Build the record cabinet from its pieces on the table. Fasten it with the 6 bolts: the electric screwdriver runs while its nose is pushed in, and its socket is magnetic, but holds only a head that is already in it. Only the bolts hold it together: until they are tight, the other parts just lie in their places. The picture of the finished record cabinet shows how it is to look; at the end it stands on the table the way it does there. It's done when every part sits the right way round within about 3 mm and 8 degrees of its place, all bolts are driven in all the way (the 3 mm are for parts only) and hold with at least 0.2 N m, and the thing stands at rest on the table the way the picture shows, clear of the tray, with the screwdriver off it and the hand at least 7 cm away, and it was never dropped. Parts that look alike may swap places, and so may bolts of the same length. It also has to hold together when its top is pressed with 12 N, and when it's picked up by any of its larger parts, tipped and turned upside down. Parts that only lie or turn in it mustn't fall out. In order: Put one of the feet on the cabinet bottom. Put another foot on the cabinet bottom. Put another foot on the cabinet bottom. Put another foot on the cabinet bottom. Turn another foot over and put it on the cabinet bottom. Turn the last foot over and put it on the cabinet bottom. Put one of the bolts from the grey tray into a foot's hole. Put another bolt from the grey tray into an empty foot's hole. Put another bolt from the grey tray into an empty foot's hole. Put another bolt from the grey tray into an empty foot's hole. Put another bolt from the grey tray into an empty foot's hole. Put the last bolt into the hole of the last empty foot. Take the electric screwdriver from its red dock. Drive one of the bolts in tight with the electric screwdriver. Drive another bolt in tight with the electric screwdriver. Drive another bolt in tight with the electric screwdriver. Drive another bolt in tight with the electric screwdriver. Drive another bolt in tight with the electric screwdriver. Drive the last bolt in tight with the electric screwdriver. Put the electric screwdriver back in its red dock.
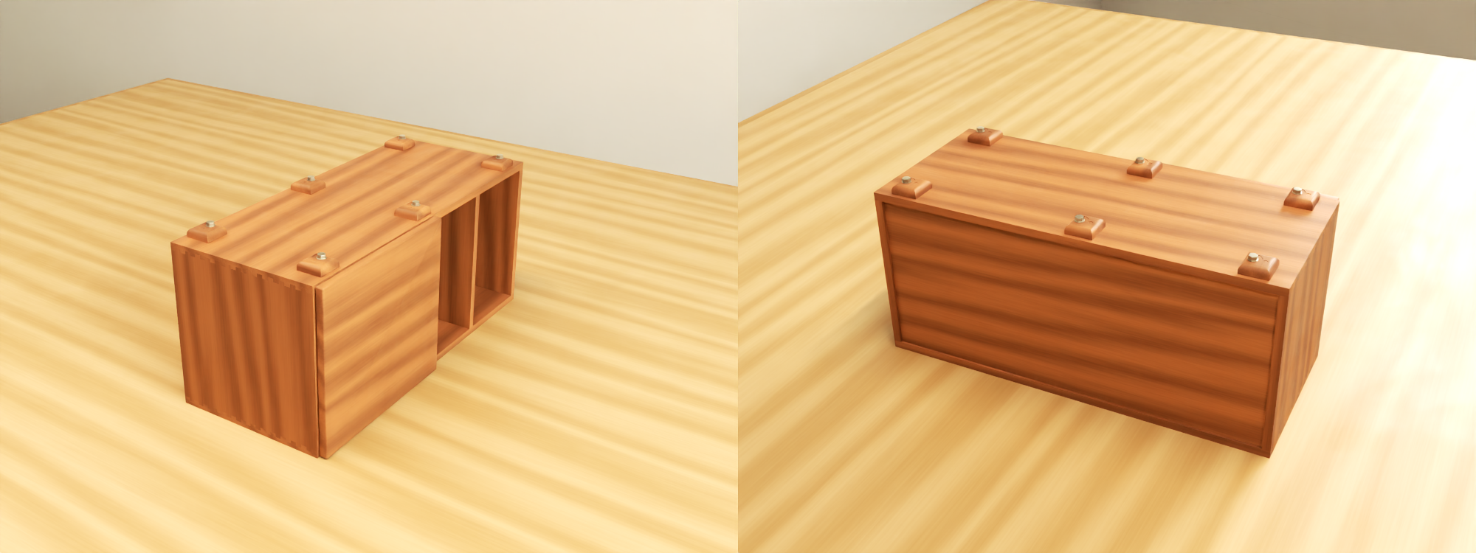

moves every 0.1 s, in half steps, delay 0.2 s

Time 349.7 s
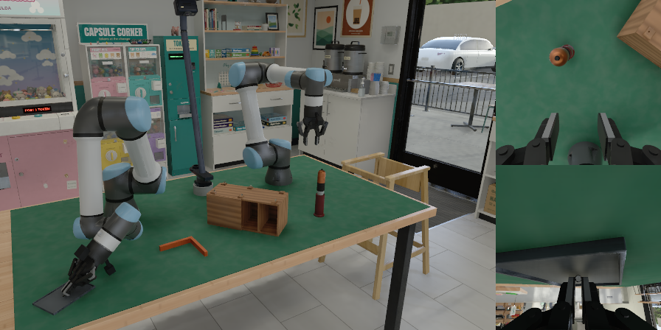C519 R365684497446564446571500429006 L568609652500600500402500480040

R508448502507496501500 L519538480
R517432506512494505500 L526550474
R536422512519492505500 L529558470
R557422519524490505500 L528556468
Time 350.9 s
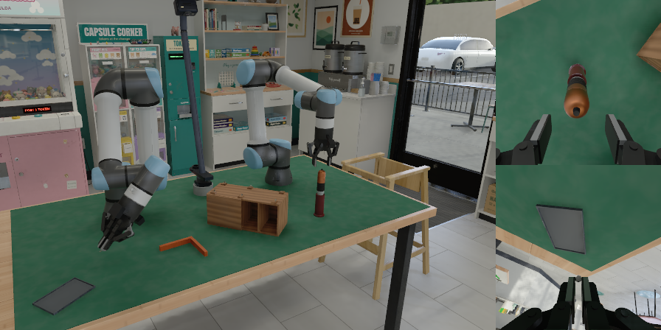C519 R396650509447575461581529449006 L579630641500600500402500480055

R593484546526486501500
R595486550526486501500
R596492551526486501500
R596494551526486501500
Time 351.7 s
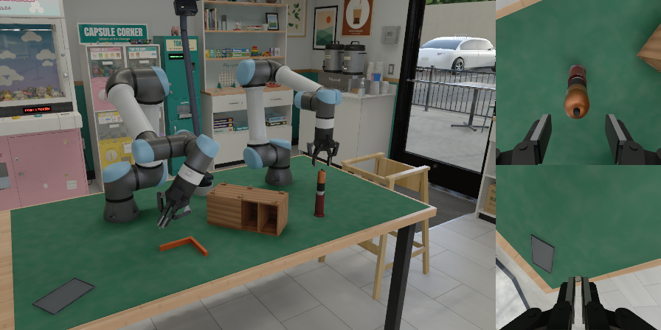C519 R436643530450584479587546481006 L579630641500600500402500480055

R593502558526486497500
R592504561526486497500
R592504561526486497500
R590504562524484498500
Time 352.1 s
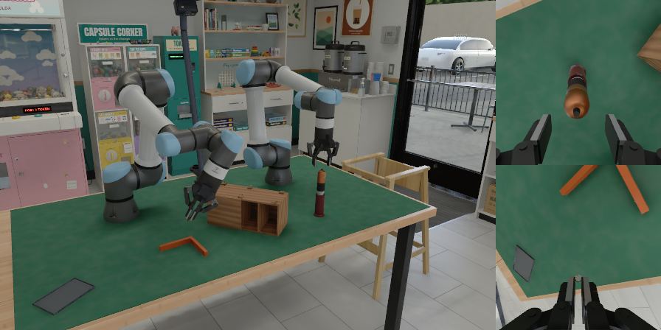C519 R456642542452587489588548499006 L579630641500600500402500480055

R588504563525484495500
R588504565525484495500
R585502564525486495500
R587502568525486495500
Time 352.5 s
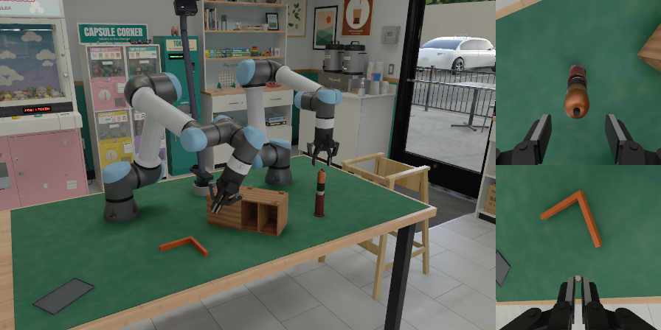C519 R476642556455589498587545518006 L579630641500600500402500480055

R584502567525486495500
R581502566524484493500
R583500570524484493500
R583498573524484493500
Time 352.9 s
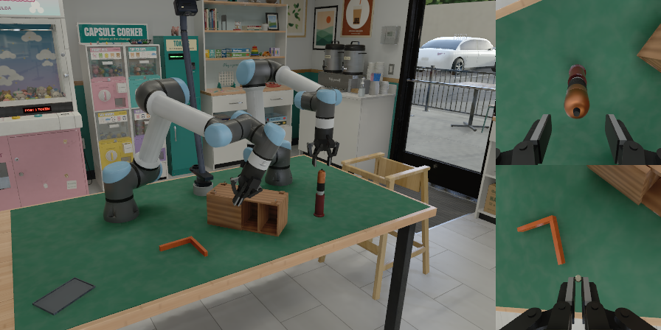C519 R494642571457590509585538535006 L579630641500600500402500480055

R580496572524486493500
R578494573525486491500
R576492574525486491500
R577490578525484491500
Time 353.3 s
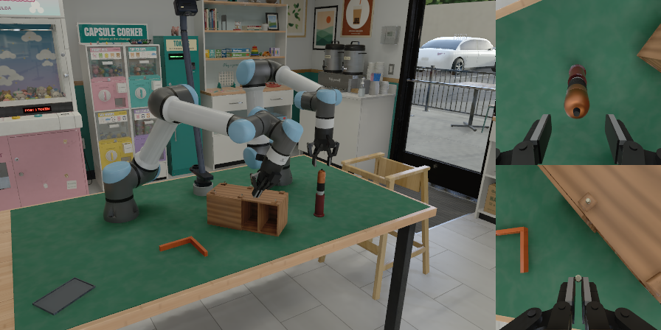C519 R511640587459589518581527551006 L579630641500600500402500480055

R574492578523486492500
R571494577523486492500
R564506572522486490500
R552520560520488491500
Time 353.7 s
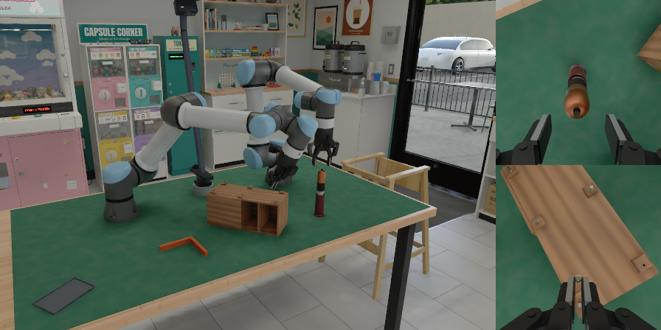C519 R527637603462588528576513564006 L579630641500600500402500480055

R536536539517492493500
R520546519512494493500
R508538507
R503528501 L499500498
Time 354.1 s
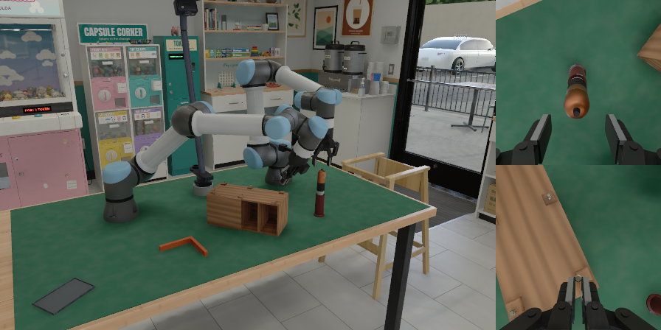C519 R538640616464586536570499572006 L579630641500600500402500480055

hold
R501506497 L500500500
R502500499500500500500
hold
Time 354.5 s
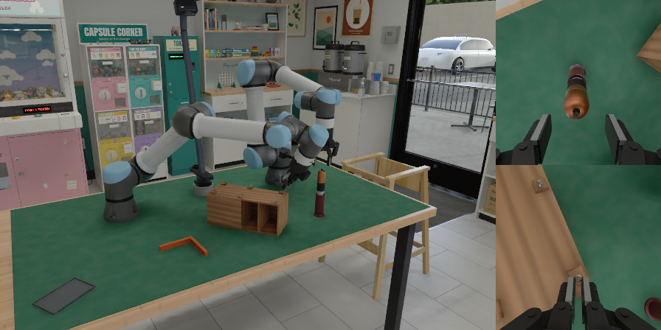C519 R539646617465586538569496573006 L579630641500600500402500480055

R500500500
hold
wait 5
R503504501
R503506501
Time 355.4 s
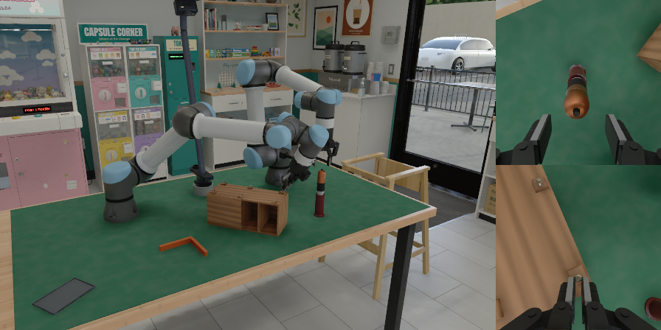C519 R539647617465586538569496573006 L579630641500600500402500480055

R500506500501500502500
hold
R500504500
hold
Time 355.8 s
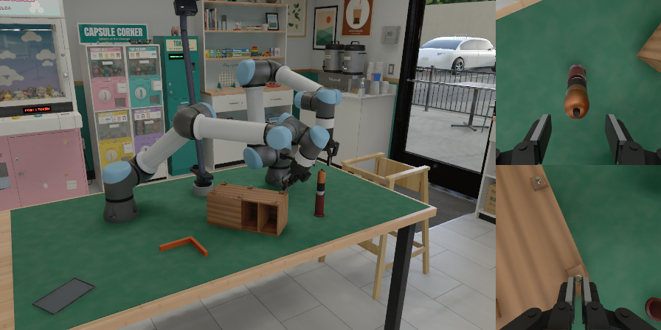C519 R539648617464585538569496573006 L579630641500600500402500480055

hold
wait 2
R500502500
hold
R500502500
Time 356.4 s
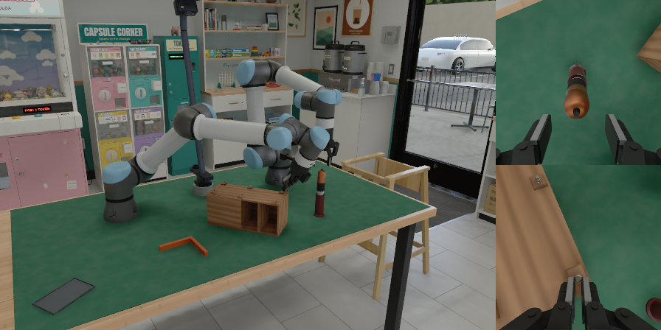C519 R539648617464585538569496573006 L579630641500600500402500480055

R500502500
R500504500
R500506500
R500500500
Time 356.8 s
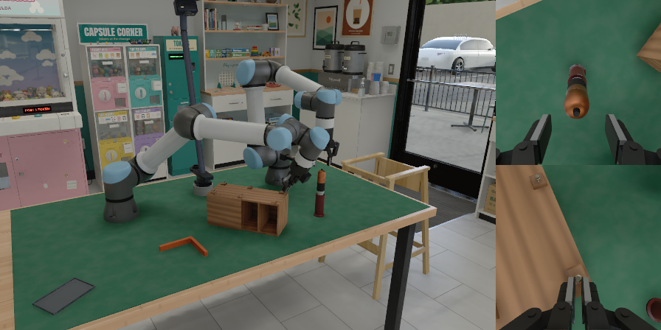C519 R539648617464585538569496573006 L579630641500600500402500480055

hold
hold
hold
hold
hold
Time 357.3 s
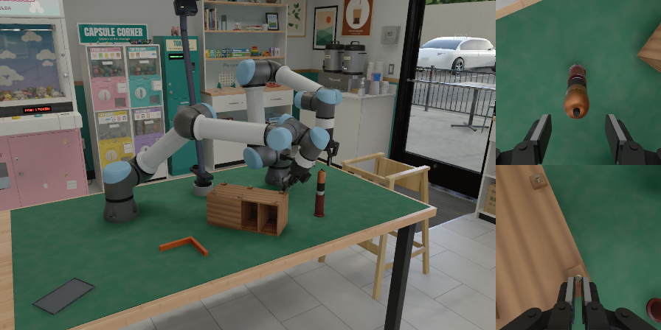C519 R539648617464585538569496573006 L579630641500600500402500480055

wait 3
R500498500
R498496501
hold
hold
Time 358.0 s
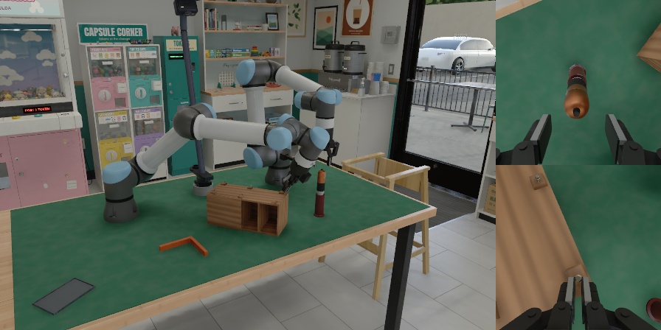C519 R539648617464585538569496573006 L579630641500600500402500480055

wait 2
R500502500
hold
R500502500
hold
R500502500
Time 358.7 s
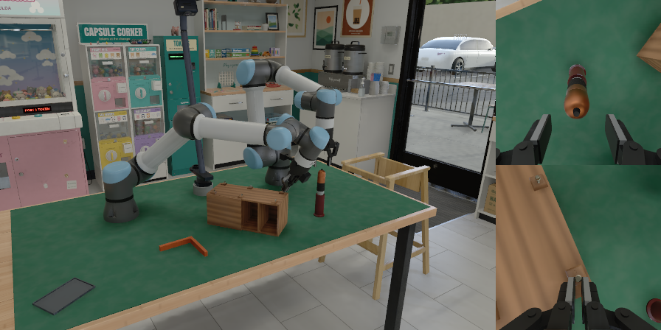C519 R539648617464585538569496573006 L579630641500600500402500480055

R500504500
R500504500
R500504500
R500504500
R500504500
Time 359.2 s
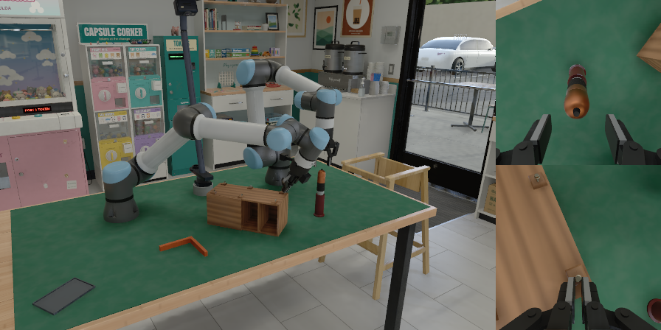C519 R539649617464585538569496573006 L579630641500600500402500480055

hold
hold
hold
hold
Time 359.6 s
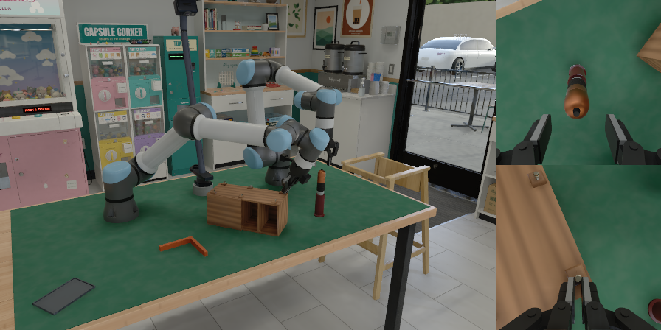C519 R539650617464585538569496573006 L579630641500600500402500480055

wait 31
R500500500500500500508
L500506500
L502518499
R500492500 L502534499
R500478500 L503546498
R494464497495510503500 L503552501
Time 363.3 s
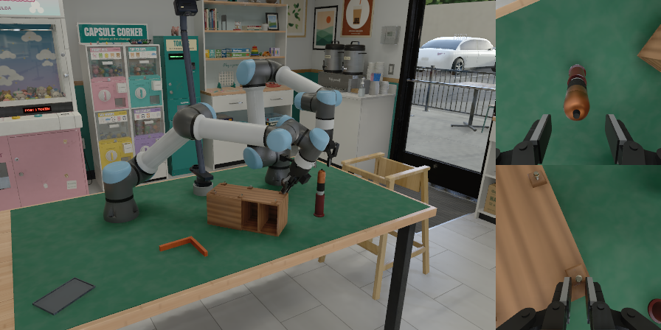C519 R539650617464585538569496573014 L579631641500600500402500480055

R484458493488522507500 L500548500
R472458486482536513500 L500540500
R457466481477548516500 L500528500
R445468476473556518500 L500518500
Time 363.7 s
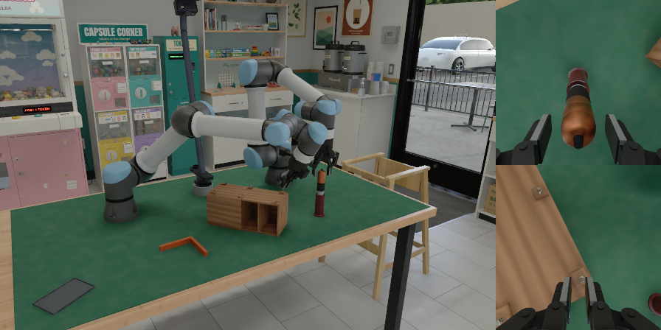C519 R538643617465586537574501567014 L579642640499600500402499480055

R441470474472558516500 L500506500
R440474472472558516500
R438476471473558518500
R439480470475558517500
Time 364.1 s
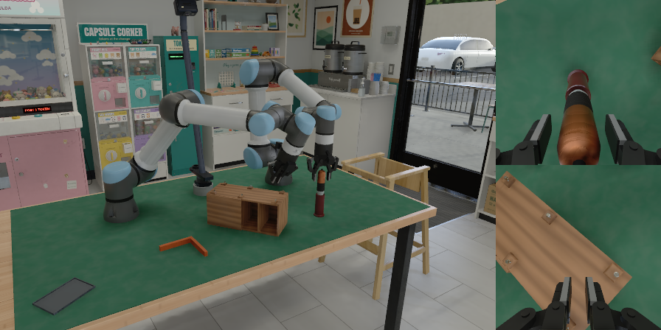C519 R527636612469589534593520531014 L579646640499600500402499480055

R439480470474558515540
R439478470473560513540
R439480473476560514540
R438480471477560513517
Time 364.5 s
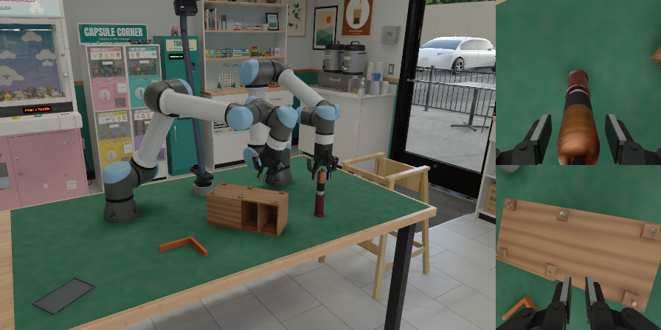C519 R513631605473591530593533483014 L579646641500600499402499480055

R439484473479560512500
R439482473478560510500
R439482473478560510500
R438482471478562510500
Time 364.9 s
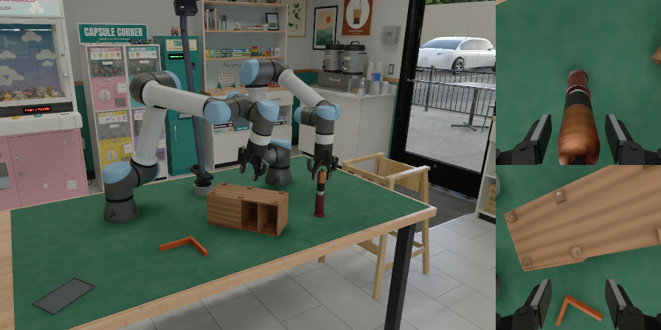C519 R500627599477594526571534439055 L579646641500600499402499480055

R439484473480562509500
R439484473480562509500
R436482472482562508500
R436484472483562507500
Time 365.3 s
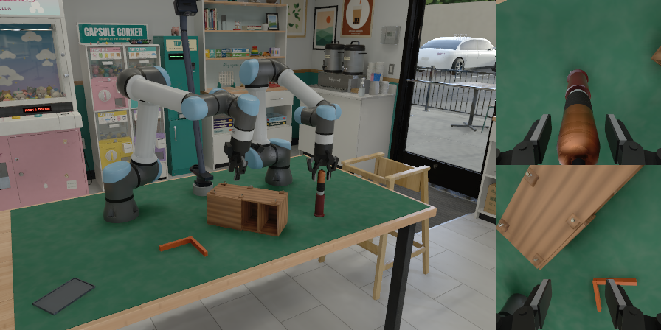C519 R486624593481596521532526409055 L579646641500600499402499480055

R436484472483562507500
R438484471483564507500
R438482471482564505500
R438484471484564504500
